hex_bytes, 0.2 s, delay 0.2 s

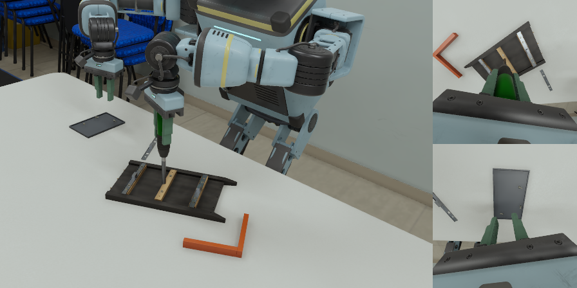R -302 599 1294, 0 100 0, -92 0 39, 30. L -86 524 931, 0 100 0, -53 0 85, 31. Base. Camera 1461, 4 50 87, 100 -8 0

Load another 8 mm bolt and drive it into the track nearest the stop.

800800800800800800BC380E7FB84C800800800FFF800800800
